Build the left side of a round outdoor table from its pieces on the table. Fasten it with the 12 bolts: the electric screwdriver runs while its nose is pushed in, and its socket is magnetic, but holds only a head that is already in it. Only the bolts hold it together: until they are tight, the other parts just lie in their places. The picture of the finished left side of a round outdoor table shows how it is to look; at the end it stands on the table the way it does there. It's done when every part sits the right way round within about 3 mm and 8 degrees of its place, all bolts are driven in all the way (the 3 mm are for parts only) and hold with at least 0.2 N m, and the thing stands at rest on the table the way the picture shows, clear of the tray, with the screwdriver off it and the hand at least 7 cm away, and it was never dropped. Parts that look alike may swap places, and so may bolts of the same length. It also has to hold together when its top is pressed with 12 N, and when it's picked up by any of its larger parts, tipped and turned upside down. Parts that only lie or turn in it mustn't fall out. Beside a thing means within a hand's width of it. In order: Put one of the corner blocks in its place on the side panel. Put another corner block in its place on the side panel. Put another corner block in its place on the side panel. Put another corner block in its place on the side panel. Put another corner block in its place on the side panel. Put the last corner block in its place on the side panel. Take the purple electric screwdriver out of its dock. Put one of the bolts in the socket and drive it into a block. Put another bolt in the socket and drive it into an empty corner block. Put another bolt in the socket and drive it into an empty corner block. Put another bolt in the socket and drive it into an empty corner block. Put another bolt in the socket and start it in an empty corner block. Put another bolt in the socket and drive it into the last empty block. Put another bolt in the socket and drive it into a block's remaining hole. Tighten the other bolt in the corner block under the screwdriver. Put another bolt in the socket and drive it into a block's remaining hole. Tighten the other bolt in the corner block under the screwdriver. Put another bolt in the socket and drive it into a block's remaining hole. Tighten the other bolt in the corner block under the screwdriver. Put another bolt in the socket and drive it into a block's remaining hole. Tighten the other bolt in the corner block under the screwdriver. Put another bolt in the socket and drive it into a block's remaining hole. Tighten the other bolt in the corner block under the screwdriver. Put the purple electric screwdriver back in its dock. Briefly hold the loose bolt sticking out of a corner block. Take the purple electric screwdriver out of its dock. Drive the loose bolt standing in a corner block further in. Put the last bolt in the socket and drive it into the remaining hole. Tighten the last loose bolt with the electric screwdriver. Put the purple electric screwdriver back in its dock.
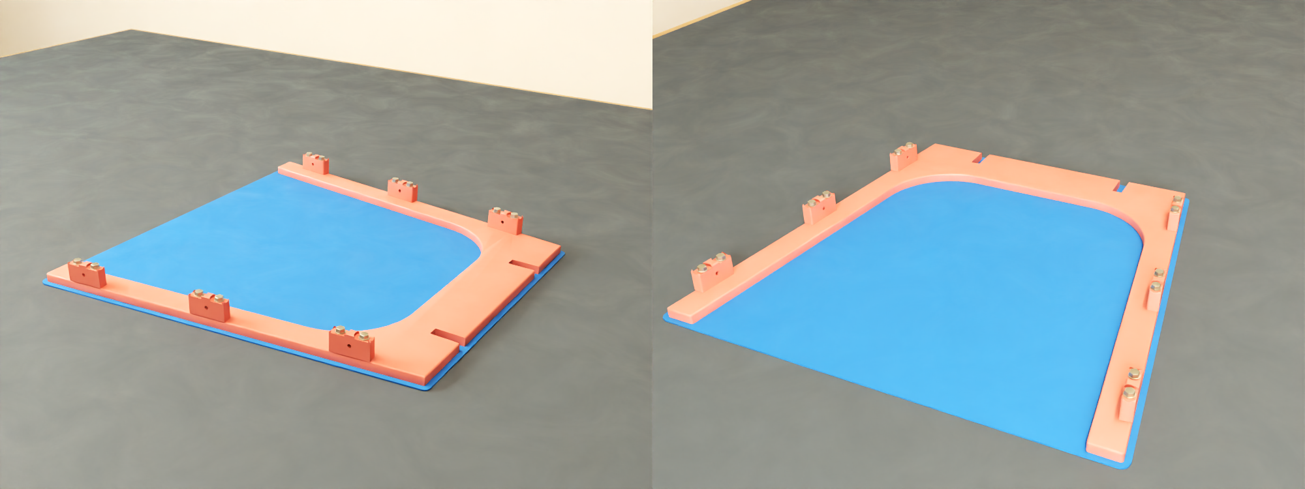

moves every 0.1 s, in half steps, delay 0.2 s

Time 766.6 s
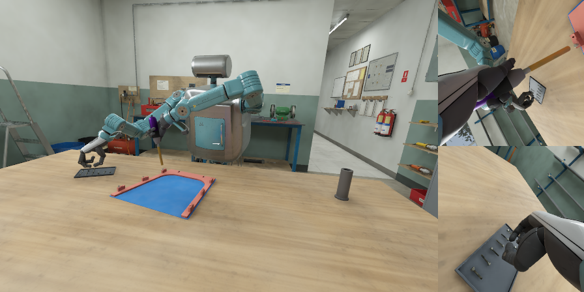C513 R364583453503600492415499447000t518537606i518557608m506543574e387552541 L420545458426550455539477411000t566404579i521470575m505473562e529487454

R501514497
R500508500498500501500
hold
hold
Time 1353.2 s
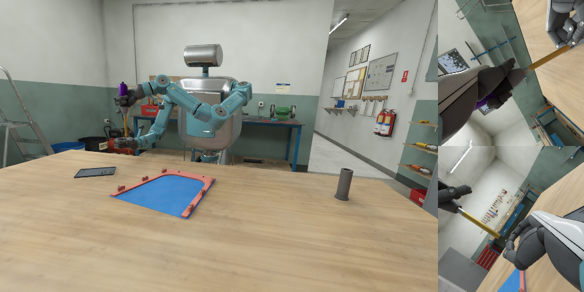C513 R401551459557481420419500442000t518540606i519552607m507545563e397561582 L395511448461535415590495457000t566404579i521470575m505473562e498522477

hold
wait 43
L501502502
L502504504
L502506504
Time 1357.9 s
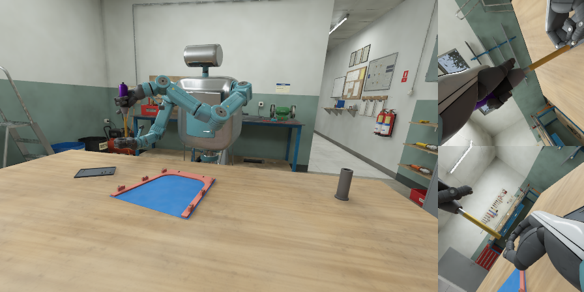C513 R401551459557481420419500442000t518540606i519552607m507545563e397561582 L395511448461535415590495457000t566404579i521470575m505473562e499523477

L501506502
L501506502
L500504500
L500502500
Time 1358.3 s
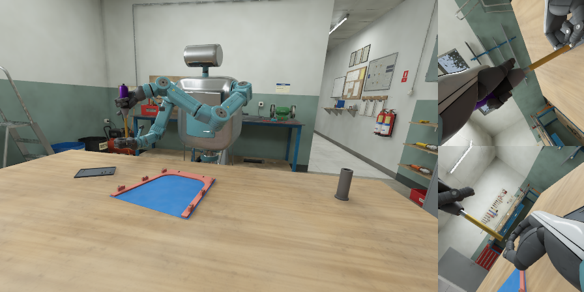C513 R401551459557481420419500442000t518540606i519552607m507545563e397561582 L395513449461535415590495457000t566404579i521470575m505473562e499524477

L500502500
hold
hold
L501500502
